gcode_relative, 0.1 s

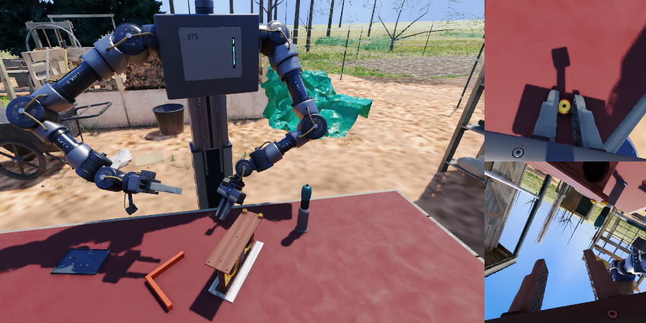R 408 -201 243, 45 89 -10, -71 29 -64, 44. L 321 -51 28, 30 -57 -77, -89 -46 0, 17. Base. Camera 1040 -177 665, -84 26 -48, 30 95 -2

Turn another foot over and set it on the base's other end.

T2 G91 G1 X1.2 Y-0.1 Z5.1 A-0.5 B-0.1 C0.2 S0.0
